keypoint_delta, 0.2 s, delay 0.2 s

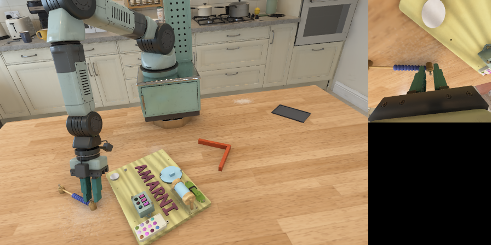R -313 539 451, -2 91 -41, 99 -4 -14, 22. Camera 575, -4 54 84, 100 7 0

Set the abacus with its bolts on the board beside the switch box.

R495482499500500503501503508
